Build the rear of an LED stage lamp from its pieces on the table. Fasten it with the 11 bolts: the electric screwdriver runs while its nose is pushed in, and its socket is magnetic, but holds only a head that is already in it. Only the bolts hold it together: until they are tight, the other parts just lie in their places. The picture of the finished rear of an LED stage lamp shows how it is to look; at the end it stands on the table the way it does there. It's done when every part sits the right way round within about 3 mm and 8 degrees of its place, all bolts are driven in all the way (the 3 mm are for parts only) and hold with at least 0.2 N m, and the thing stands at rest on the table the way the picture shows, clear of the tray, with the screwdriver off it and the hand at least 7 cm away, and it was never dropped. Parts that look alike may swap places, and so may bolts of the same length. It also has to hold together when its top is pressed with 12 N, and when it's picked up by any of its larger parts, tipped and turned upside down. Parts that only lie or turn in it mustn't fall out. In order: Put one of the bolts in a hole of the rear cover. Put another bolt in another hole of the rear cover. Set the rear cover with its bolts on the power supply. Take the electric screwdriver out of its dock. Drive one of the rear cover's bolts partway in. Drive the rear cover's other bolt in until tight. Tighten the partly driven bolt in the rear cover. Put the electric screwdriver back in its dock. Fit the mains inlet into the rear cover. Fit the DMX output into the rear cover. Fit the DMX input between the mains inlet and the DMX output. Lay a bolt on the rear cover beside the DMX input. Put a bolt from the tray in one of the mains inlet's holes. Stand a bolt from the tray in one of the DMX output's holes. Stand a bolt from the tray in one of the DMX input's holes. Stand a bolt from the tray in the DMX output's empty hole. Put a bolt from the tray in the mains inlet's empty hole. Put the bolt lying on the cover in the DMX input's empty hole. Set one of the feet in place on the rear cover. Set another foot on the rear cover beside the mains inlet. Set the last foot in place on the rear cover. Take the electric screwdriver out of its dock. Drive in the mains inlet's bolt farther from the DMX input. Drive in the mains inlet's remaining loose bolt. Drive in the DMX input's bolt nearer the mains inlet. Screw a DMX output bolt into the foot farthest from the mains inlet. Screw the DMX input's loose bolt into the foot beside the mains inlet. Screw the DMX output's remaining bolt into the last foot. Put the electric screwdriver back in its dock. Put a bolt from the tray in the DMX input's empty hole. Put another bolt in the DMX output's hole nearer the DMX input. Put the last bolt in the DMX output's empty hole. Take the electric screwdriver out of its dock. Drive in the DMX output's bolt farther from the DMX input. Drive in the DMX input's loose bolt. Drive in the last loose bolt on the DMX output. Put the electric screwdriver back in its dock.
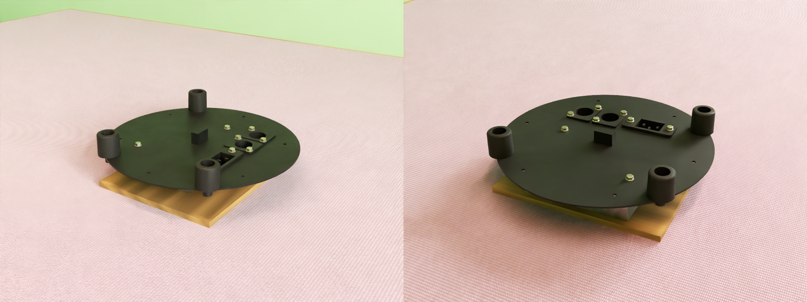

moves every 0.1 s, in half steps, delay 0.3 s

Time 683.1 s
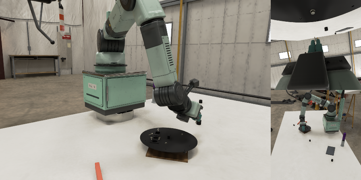C511 R559558425566546560432500574006e497454406

R417502440515514479500e427550479
R413504442515514479500
R418506450513514481500
R426508459511512483500
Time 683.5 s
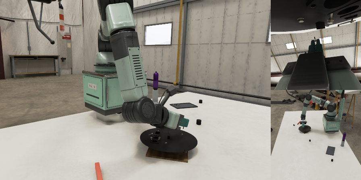C511 R544557412576531557440500580006e480464400

R445514470507508488500
R463516482506506490500
R482512491
R492508496
